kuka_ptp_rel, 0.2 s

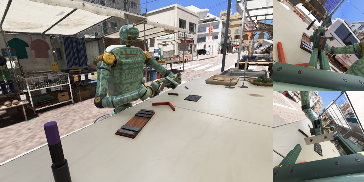R joints 30 31 -27 107 135 -68 67, 453 -41 139, 0 100 0, 50 0 87, 110. L joints 49 42 -57 107 149 -43 136, 453 8 142, 0 -100 0, -87 0 50, 8. Torso joints 223. Base. Camera 972 -898 374, -64 73 -25, 76 65 -5

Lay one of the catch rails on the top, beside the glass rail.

R: PTP_REL {A1 0.46, A2 -1.26, A3 -0.89, A4 -0.05, A5 -1.19, A6 0.72, A7 -0.15}
L: GRIP(0.0)
